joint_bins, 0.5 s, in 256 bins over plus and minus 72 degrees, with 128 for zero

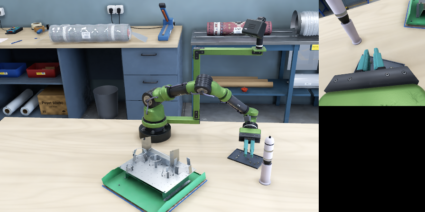R joints -58 62 41 88 -135 116 -77, 233 454 53, 88 -11 -47, -13 -99 0, 15. Camera 1553 246 907, -90 -13 -42, -12 99 -4

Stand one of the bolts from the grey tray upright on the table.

127 132 128 129 123 127 130 41
